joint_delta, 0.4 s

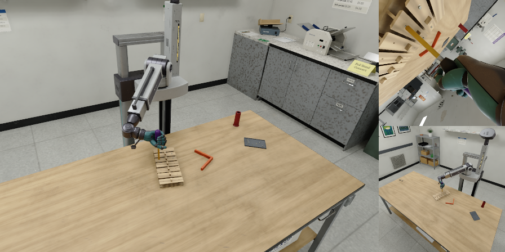R joints 45 70 80 77 -92 154, 586 -217 926, 96 25 -10, -26 95 -19, 0, tips 35 65 102, 19 31 74, 5 29 74, -8 26 68, -20 27 67. Torso joints 675. Base. Camera 1591 -749 1815, -69 47 -55, 53 85 6

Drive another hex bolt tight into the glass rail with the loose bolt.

R501497500502500492500t499500500i502499496m500500500r500500496l502501487
